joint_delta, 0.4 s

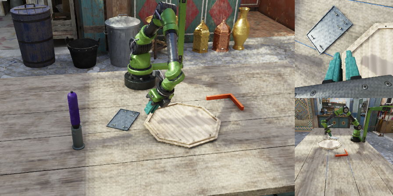R joints -23 41 -22 89 -32 88 -48, 399 -16 839, -34 -36 -87, -50 85 -16, 13. Camera 1481 -205 1527, -86 14 -50, 16 99 1

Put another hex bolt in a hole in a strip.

R514527499420582513612500
